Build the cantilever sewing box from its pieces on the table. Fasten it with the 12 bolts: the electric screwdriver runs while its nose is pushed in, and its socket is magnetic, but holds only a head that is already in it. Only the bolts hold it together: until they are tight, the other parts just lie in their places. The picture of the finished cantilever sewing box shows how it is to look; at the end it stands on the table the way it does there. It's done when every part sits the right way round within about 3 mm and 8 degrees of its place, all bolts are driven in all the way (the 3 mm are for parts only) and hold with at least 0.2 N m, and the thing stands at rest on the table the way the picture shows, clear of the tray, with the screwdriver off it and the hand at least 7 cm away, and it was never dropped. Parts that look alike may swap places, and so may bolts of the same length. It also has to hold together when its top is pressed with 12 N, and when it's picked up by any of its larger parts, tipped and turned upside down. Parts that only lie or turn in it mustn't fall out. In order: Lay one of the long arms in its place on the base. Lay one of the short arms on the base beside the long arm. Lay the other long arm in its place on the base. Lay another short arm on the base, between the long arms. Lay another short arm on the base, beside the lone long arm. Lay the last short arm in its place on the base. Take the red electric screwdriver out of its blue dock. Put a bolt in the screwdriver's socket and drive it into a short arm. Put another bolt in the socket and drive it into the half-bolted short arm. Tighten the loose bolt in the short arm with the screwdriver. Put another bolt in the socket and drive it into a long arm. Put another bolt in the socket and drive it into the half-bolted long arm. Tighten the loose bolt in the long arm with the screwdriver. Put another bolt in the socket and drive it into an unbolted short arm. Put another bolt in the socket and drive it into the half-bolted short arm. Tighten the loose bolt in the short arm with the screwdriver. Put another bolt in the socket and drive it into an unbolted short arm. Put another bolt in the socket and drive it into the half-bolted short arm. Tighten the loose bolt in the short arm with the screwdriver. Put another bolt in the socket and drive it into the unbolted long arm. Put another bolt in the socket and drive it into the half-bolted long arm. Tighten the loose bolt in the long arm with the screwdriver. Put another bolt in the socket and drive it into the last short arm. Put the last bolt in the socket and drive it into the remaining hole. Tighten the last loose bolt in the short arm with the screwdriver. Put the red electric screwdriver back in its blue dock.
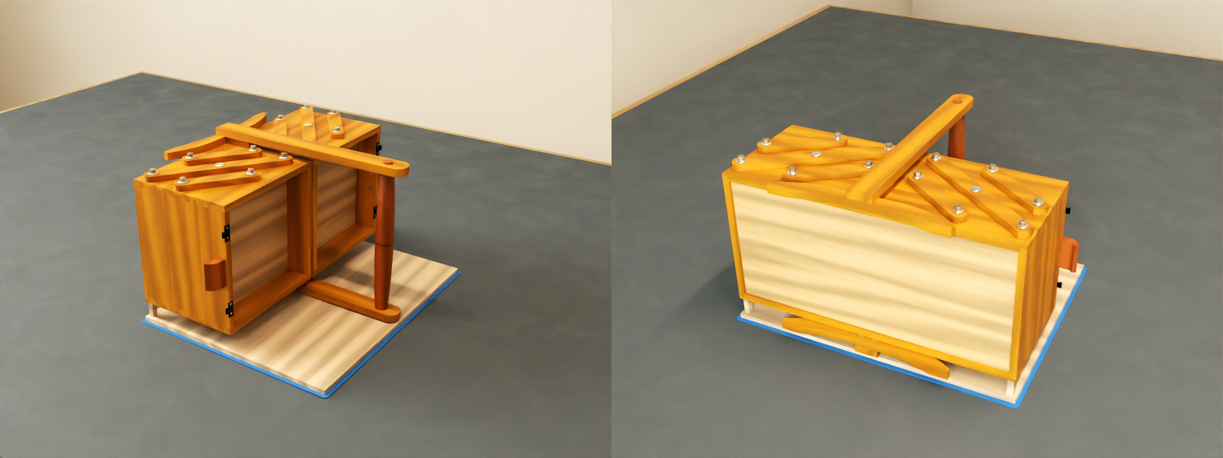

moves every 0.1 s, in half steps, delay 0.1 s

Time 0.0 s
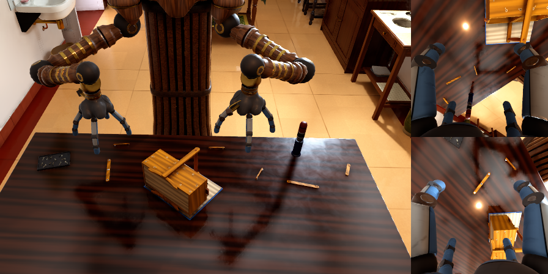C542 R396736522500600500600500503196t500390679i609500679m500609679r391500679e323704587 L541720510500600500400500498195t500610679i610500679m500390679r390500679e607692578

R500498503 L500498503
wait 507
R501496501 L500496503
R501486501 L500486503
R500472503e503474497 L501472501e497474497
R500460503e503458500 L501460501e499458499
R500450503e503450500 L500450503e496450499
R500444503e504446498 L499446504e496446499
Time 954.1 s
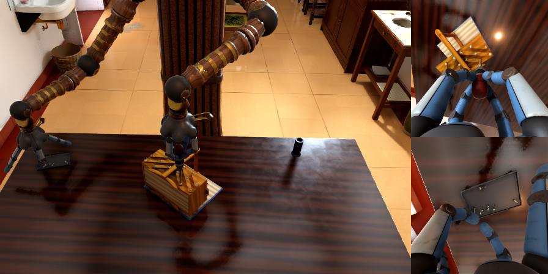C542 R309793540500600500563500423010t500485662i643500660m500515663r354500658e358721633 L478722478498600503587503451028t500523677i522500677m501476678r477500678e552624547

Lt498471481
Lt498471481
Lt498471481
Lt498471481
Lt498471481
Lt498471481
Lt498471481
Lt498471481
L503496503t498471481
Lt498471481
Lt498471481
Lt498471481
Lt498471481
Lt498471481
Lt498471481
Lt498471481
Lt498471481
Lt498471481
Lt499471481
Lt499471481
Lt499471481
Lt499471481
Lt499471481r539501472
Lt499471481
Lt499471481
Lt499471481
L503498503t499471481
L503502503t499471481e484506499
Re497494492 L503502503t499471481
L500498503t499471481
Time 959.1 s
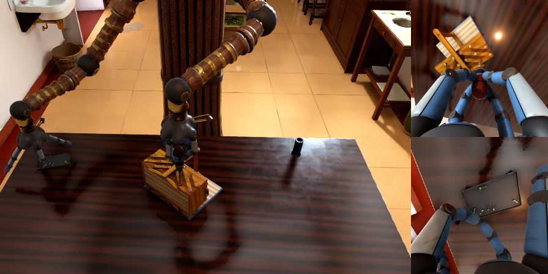C542 R309793540500600500563500423010t500485662i643500660m500515663r354500658e358721633 L478724478498600503587503451028t500523677i522500677m501476678r476500678e551624547

Lt499471481
Lt499471481
Lt499471481
L502504504t499471481
Lt499471481
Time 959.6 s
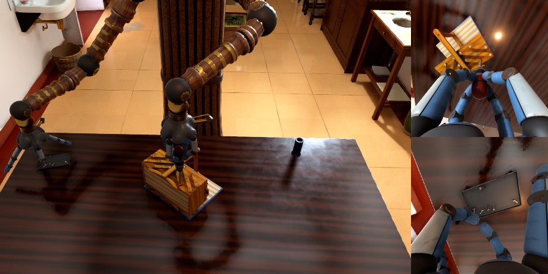C542 R309793540500600500563500423010t500485662i643500660m500515663r354500658e358721633 L478724478498600503587503451028t500523677i522500677m501476678r476500678e551624547

Lt499471481
Lt499471481
Lt499471481
Lt499471481
L502506504t499471481
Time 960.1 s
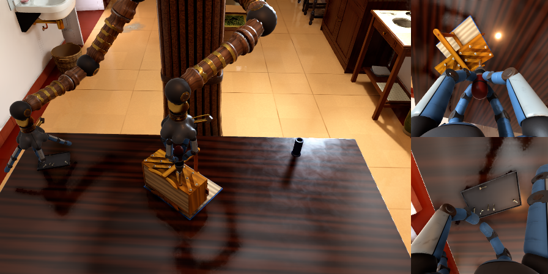C542 R309793540500600500563500423010t500485662i643500660m500515663r354500658e358721633 L478724478498600503587503451028t500523677i522500677m501476678r476500678e551624547

Lt499471481
Lt499471481
Lt499471481
Lt499471481
Lt499471481
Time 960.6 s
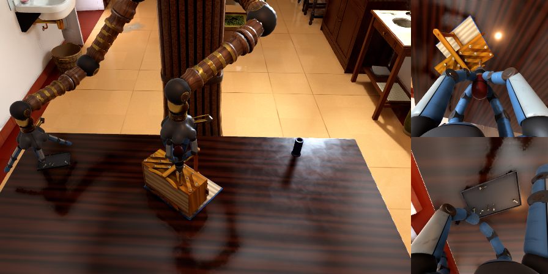C542 R309793540500600500563500423010t500485662i643500660m500515663r354500658e358721633 L478724478498600503587503451028t500523677i522500677m501476678r476500678e551625547

Lt499471481
L503504503t499471481
Lt499471481
Lt499471481
Lt499471481
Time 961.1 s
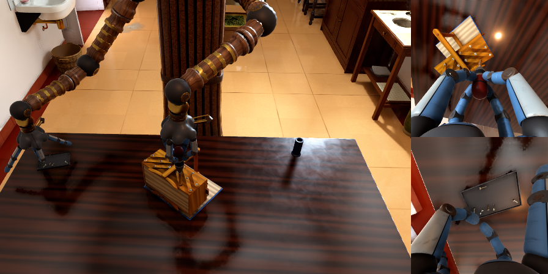C542 R309793540500600500563500423010t500485662i643500660m500515663r354500658e358721633 L478724478498600503587503451028t500523677i522500677m501476678r476500678e551625547

Lt499471481
L504506504t499471481
Lt499471481
Lt499471481
L502504504t499471481
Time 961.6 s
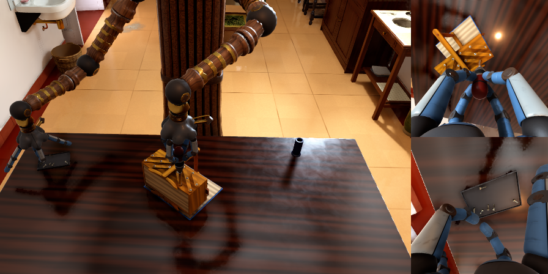C542 R309793540500600500563500423010t500485662i643500660m500515663r354500658e358721633 L478724478498600503587503451028t500523677i522500677m500476678r476500678e551625547

Lt499471481i465504476m501541471r539499472
Lt499471481
Lt498471481i469509478m508541471r541494471
Lt498471481i471511479m511541471r542491471
Lt498471481i468508477m506541471r541495471
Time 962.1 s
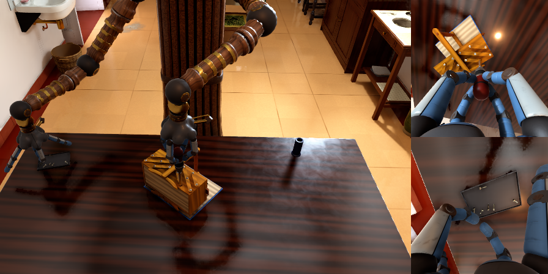C542 R309793540500600500563500423010t500485662i643500660m500515663r354500658e358721633 L478724478498600502588503452028t500523677i520497676m496476678r474502678e551625547

Lt498471481i465505476m501541471r539498472
Lt498471481i463503475m497541471r537501473
Lt498471481i463502475
Lt499471481m496541471
Lt499471481i463502475
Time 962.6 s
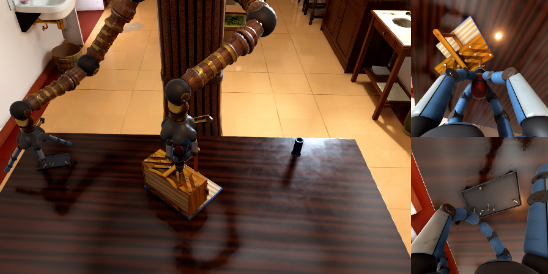C542 R309793540500600500563500423010t500485662i643500660m500515663r354500658e358721633 L478725478498600503587503452028t500523677i523501677m503476678r477498677e551625547

Lt499471481r537501473
L503500503t499471481i463502475
L503496503t499471481
L503492503t499471481r537501473
L502492504t499471481
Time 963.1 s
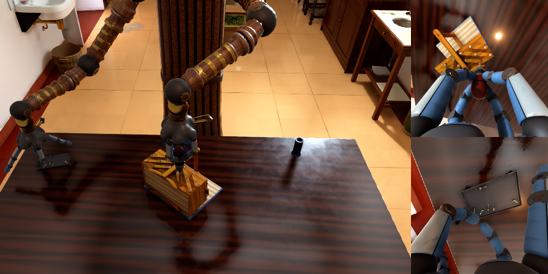C542 R309793540500600500563500423010t500485662i643500660m500515663r354500658e358721633 L478724478498600503587503451028t500523677i523501677m502476678r477499677e551625547

L502486504t499471481i463501475m496541471r537502473
L502482504t499471481
R502496504 L503482503t499471481
L503486503t499471481
L503490503t499471481
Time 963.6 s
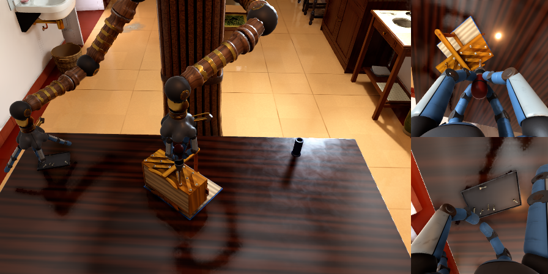C542 R309793540500600500563500423010t500485662i643500660m500515663r354500658e358721633 L478722478498600503587503451028t500523677i523500677m501476678r477500677e552624547

Lt499471481
Lt499471481r538501474
Lt499471481
Lt499471481
L502494504t499471481r538501473
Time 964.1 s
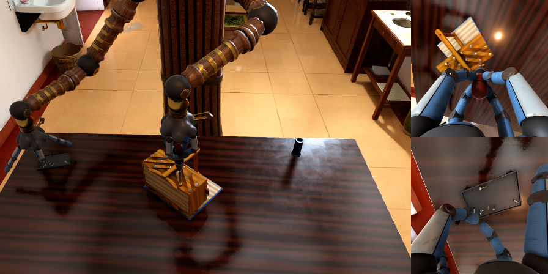C542 R309793540500600500563500423010t500485662i643500660m500515663r354500658e358721633 L478721478498600503587503451028t500523677i522500677m501476678r477500678e552623547

Lt499471481
Lt499471481
Lt499471481
Lt499471481
Lt499471481
L503496503t499471481
Lt499471481
Lt499471481i464503475r538500473
Lt499471481
Lt499471481
Lt499471481
Lt499471481
Lt499471481
Lt499471481
Lt499471481
Lt499471481
Lt499471481m499541471
Lt499471481
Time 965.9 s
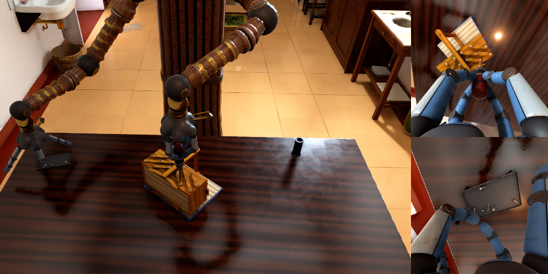C542 R309793540500600500563500423010t500485662i643500660m500515663r354500658e358721633 L478721478498600503587503451028t500523677i522500677m500476678r476500678e552623547

Lt499471481
Lt499471481m498541471
Lt499471481
Lt499471481
Lt499471481
Lt499471481
Lt499471481
Lt499471481
Lt499471481
Lt499471481
Lt499471481
Lt499471481
Lt499471481r538501473
Lt499471481
Lt499471481i464502475
Lt499471481
Lt499471481
Lt499471481
Lt499471481
Lt499471481
Lt499471481
Lt499471481
Lt499471481
Lt499471481
Lt499471481
Lt499471481
Lt499471481
Lt499471481
Lt499471481
Lt499471481
Lt499471481
Lt499471481
Lt499471481
Lt499471481
Lt499471481
Lt499471481
Lt499471481
Lt499471481
Lt499471481
Lt499471481
Lt499471481
Lt499471481
Lt499471481
Lt499471481
Lt499471481
Lt499471481
Lt499471481
Lt499471481
Lt499471481
Lt499471481
Lt499471481
Lt499471481
Lt499471481
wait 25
Lr538500473
R503502503i503500498m500499500
R506514503496498496500t500503498i501500499m500496497r502500502
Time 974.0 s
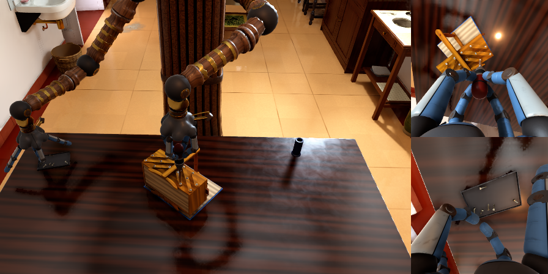C542 R309793540500600500563500423010t500485662i643500660m500515663r354500658e358721633 L478721478498600503587503451028t500523677i522500677m501476678r476500678e552623547

R509526505491496495500t500505496i497500503m500492494r506500505
R510534507490494493500t500506496i492500506m500490493r507500506
R510534507491496495500t500498502i502500498m500503503r498500498
R506530505
R503524503
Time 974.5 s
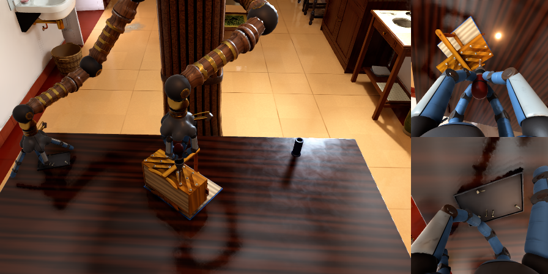C542 R311802540505600494566492425002t500488661i642500661m500510660r357500661e360724635 L478721478498600503587503451028t500523677i522500677m501476678r476500678e552623547

R503516503500500500500
R501508501
hold
hold
hold
hold
